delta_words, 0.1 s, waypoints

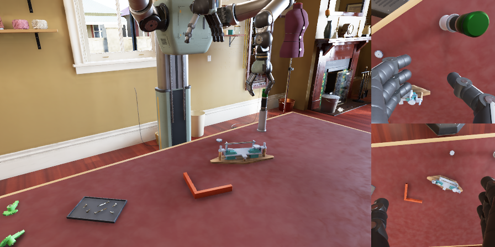R 70 15 993, 0 100 0, 84 0 54, 126, tips 0 -75 145, 23 74 147, 0 74 147, -23 74 147. L 351 262 1128, 3 100 0, 100 -3 -2, 52, tips 0 30 146, 23 -39 148, 0 -40 148, -23 -39 148. Base. Camera 1256, -1 35 94, 100 2 0

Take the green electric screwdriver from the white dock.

R down 1 near 1i500500500m500500500r500500500 L right 19 up 21 away 24 tipaway 1 cw 20 tipleft 1 open 5t500509500i500503499m500503499r500503499 B500500500
